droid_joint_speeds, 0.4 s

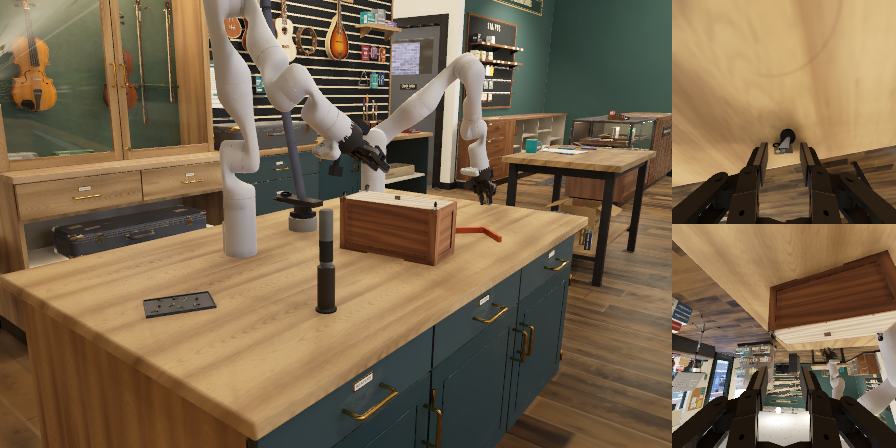R joints 129 -21 146 115 -49 63 -57, 465 -221 290, 21 78 -59, -97 26 0, 36. L joints -32 51 46 108 -74 31 53, 306 813 26, 10 30 -95, -95 32 0, 36. Camera 1226 -1304 464, -62 75 -24, 77 64 1

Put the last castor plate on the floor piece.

[0.00, 0.00, 0.00, 0.00, 0.00, 0.00, 0.00, 0.58, 0.00, 0.00, 0.00, 0.00, 0.00, 0.00, 0.00, 1.00]
